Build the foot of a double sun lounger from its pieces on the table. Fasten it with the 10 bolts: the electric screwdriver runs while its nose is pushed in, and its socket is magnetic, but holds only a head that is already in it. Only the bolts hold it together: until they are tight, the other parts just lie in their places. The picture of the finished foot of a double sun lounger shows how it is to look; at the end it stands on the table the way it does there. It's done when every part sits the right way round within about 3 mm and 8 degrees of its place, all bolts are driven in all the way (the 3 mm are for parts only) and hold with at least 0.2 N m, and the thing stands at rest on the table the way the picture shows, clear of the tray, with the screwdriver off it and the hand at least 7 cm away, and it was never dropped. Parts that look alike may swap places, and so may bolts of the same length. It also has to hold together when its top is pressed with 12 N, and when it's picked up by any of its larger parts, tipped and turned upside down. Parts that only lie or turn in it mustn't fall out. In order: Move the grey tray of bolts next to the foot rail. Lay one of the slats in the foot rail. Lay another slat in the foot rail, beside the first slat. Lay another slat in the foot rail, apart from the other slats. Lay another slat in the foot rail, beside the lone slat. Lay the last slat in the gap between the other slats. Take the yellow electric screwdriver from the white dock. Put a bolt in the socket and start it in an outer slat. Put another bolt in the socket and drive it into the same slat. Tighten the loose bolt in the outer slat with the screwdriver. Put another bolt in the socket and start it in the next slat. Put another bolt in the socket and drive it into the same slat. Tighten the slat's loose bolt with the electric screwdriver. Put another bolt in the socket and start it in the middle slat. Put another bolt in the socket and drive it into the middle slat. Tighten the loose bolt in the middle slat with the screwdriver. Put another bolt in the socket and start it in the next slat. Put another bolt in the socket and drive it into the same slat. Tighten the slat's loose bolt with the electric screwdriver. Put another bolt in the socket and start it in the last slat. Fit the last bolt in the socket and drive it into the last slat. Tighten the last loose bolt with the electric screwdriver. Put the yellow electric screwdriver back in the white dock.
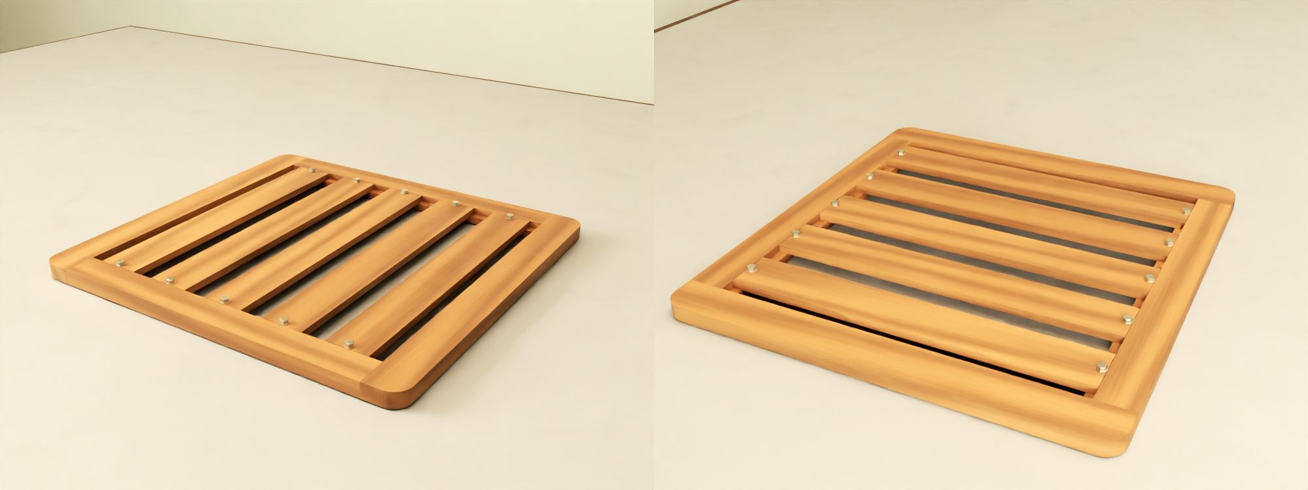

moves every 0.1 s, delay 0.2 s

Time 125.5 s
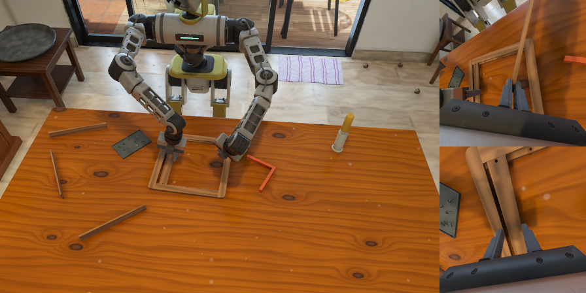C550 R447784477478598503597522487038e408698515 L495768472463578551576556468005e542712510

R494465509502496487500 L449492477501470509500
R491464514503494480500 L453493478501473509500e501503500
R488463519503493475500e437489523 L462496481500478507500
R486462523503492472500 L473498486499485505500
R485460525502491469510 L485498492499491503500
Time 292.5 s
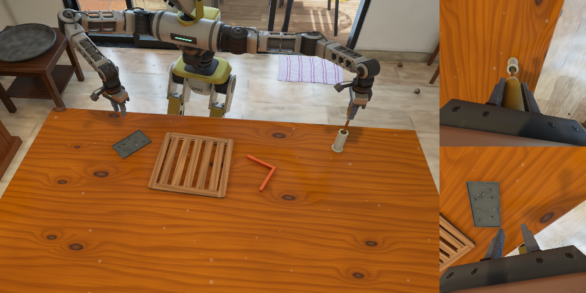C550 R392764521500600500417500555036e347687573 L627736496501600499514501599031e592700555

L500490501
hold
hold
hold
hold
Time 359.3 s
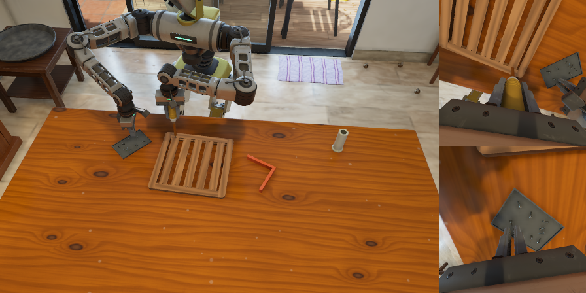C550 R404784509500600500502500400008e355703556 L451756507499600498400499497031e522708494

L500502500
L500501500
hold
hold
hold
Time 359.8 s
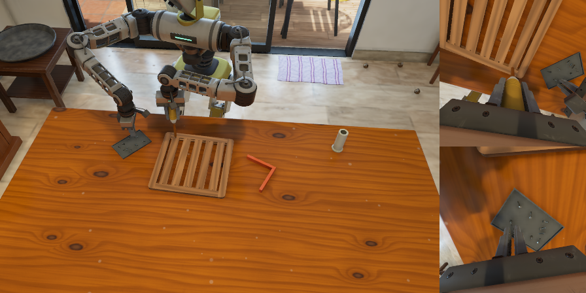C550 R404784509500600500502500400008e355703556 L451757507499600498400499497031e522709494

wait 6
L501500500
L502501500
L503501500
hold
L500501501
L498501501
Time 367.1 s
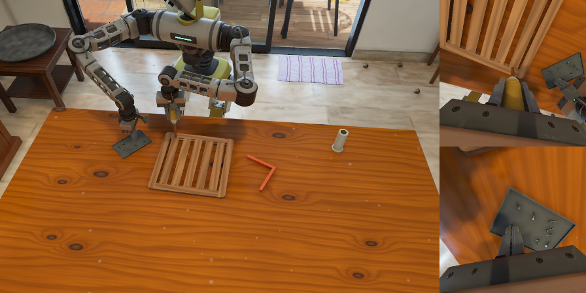C550 R404791510500600500488500401001e356706555 L451757507499600499400499497031e523709494

L501502498
L502502500
L502502501
hold
L500502500
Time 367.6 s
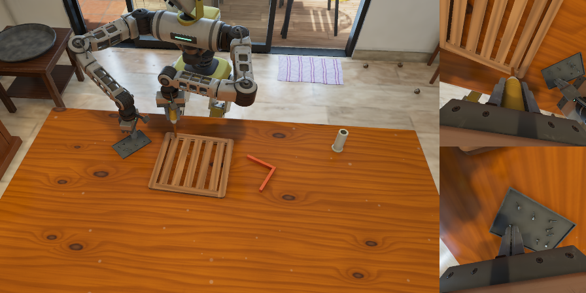C550 R404791510500600500488500401001e356706555 L451757507499600499400499497031e523709494

hold
hold
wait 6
R500500500
R500497500 L500501499
R500492500500500499500
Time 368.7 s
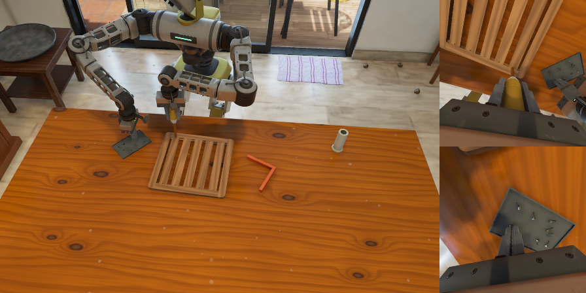C550 R404791510500600500488500401002e356706555 L451758507499600499400499497031e522709494

R500486499500500498500 L500502500
R500484498500500494500
R500486496499500488500 L500502501
R499490494499499481500
R499493492499498475500 L500502500
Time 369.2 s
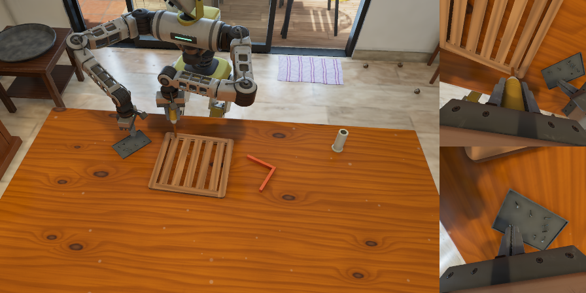C550 R404785509507600499488500401002e354704557 L451758507499600499400499497031e522709494

R499494491498498471500 L500502499
R499494490497499470500
R498494490497499470500 L501502500
R498494490497499470500 L501500500
R498493491496499471500 L501499500
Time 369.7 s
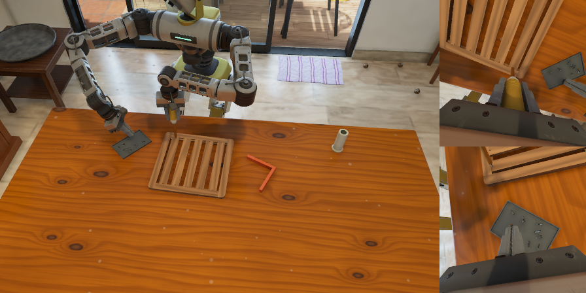C550 R403781505552585497491502400002e347712569 L451758507500600499400499497031e522709494

R498493492496499473500 L502500500
R499494493497499477500
R499496495498499484500 L500501502
R499497497499500491500 L498501502
L500501499
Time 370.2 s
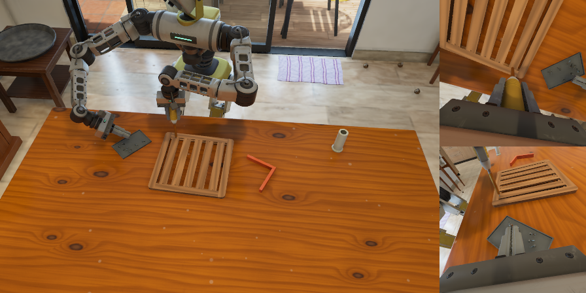C550 R402777500586550495494500400002e350726571 L451757507499600499400499497031e523709494

L502502498
L502502500
hold
L499502500
L499502499
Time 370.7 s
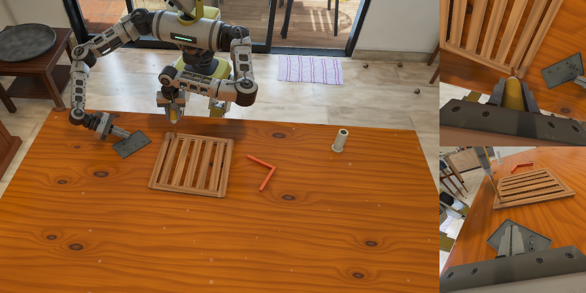C550 R402777500588547494493500400002e350727571 L451757507499600499400499497031e523710494

L500502499
L501502500
hold
hold
L501502500
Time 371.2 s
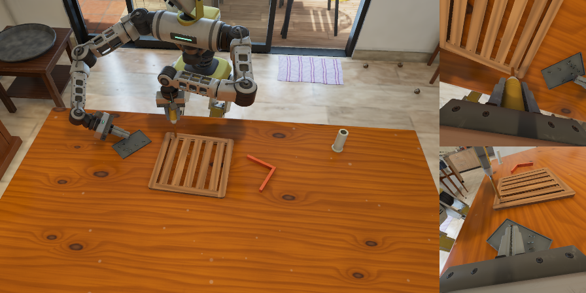C550 R402777500588547494493500400002e350727571 L451758507499600499400499497031e522710494

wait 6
L500502499
hold
L500502500
L500502501
hold
hold
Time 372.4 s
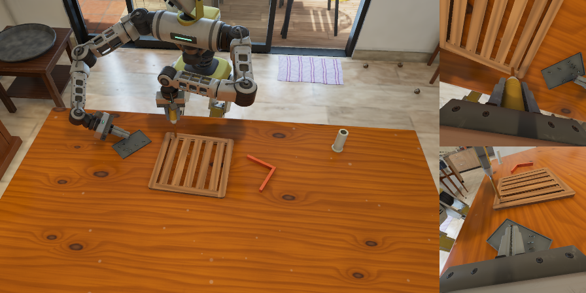C550 R402777500588547494493500400002e350727571 L451758507499600499400499497031e522710494

L500503500
hold
L501503499
L501501499
L501499500
L500497501
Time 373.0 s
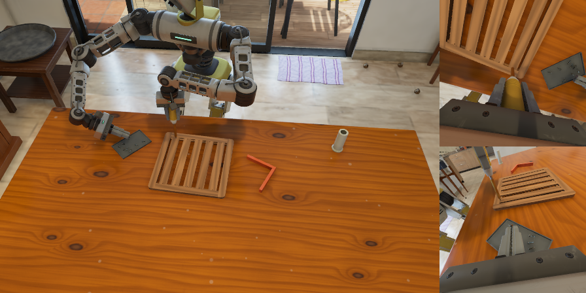C550 R402777500588547494493500400002e350727571 L451758507499600499400499497031e522710494

L499497501
hold
L502500499
L502500500
L499500502
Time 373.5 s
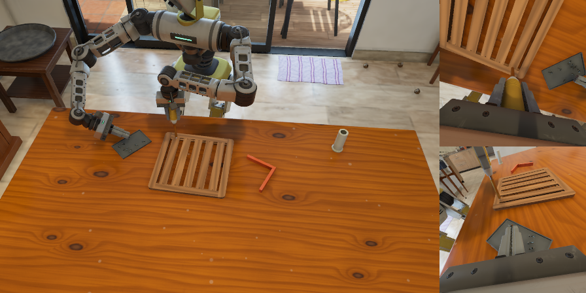C550 R402777500588547494493500400002e350727571 L451758507500600499400500497031e522709494

hold
L499500499
L501500498
L502500500
hold
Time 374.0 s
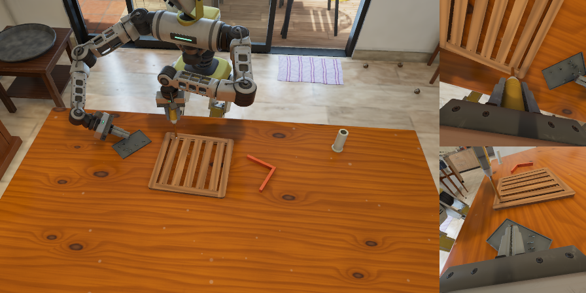C550 R402777500588547494493500400002e350727571 L451758507500600498400500497031e522710494

L499500501
hold
L499500500
hold
hold
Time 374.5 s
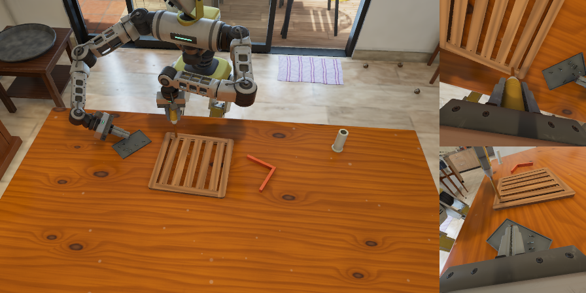C550 R402777500588547494493500400002e350727571 L451758507500600498400500497031e522710494

hold
hold
hold
hold
hold
hold
L500501500
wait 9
L501502500
L502503500
L502504500
L502505499
hold
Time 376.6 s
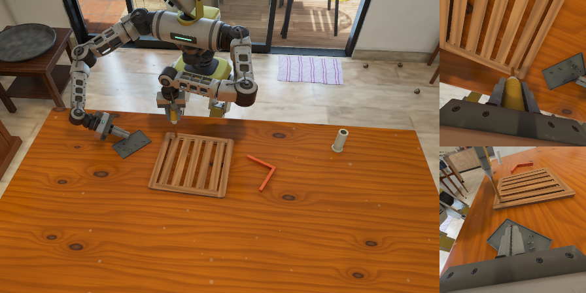C550 R402777500588547494493500400002e350727571 L451759507499600499400499497031e523710494

hold
hold
hold
hold
hold
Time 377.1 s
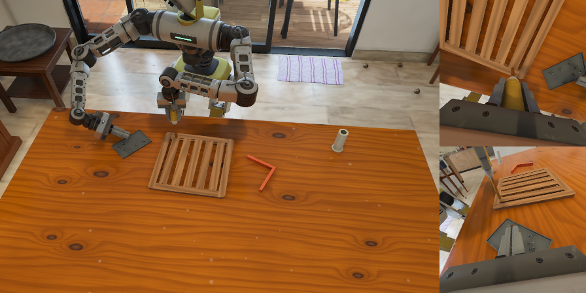C550 R402777500588547494493500400002e350727571 L452759507499600499400499497031e523710494

hold
L501504500
hold
hold
hold
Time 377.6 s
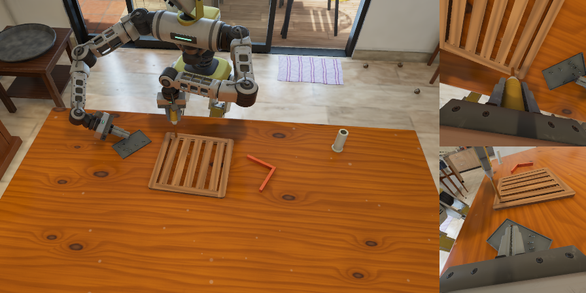C550 R402777500588547494493500400002e350727571 L451759507499600499400499497031e523710494

hold
L501502500
L500500500
L500499500
hold
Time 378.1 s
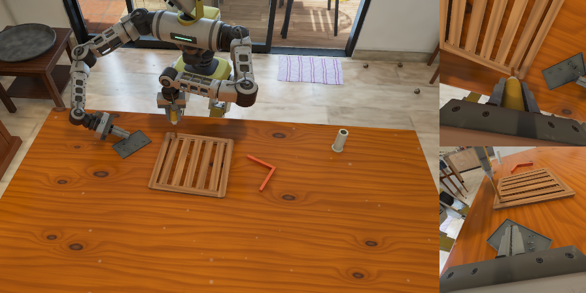C550 R402777500588547494493500400002e350727571 L451759507499600499400499497031e523710494

hold
hold
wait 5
L502501498502500502500
L505501495504500505500
L509501493507500510500
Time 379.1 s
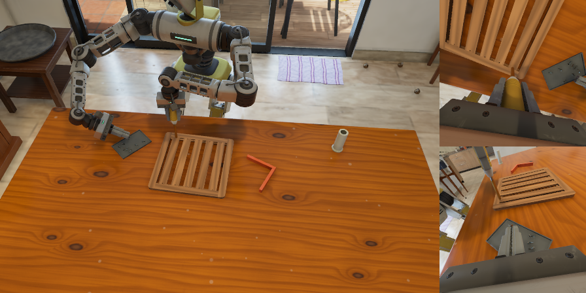C550 R402777500588547494493500400002e350727571 L451759507499600499400499497031e523710494

L512502492509500513500
L514503491510500515500
L515504491510500515500
L514504491510500515500
L513504491509500514500
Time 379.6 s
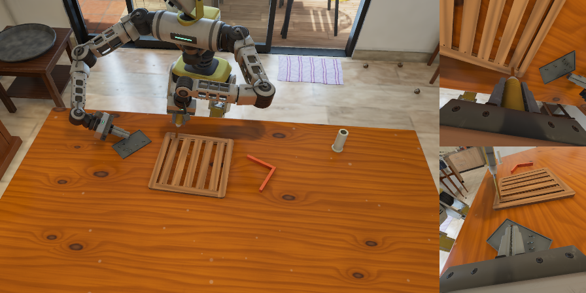C550 R402777500588547494493500400002e350727571 L458760502475596515403475495031e544716499

L509500494506500509500
L505496497
L499490499
L494484500499499500500
L484481500497499502500e489491492
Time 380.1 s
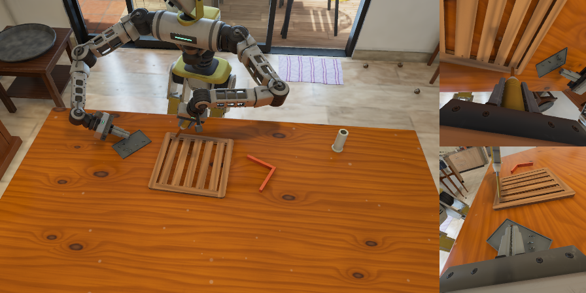C550 R402777500588547494493500400002e350727571 L462759500462589523408463492031e553719504

Re499498499 L473481500496499503500
L462482499495499503500
L454483497493498504500
L450484497492498505500
L449484498492498505500
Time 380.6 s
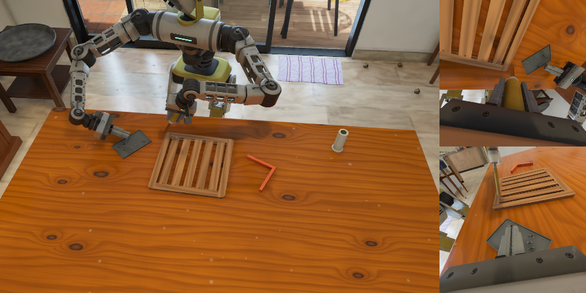C550 R402777500588547494493500400002e350726571 L449751499458589517409459493031e545715499

L452486499493498505500
L456491499494498504500
L465498499495498503500
L474505499497499503500
L484508499498499502500
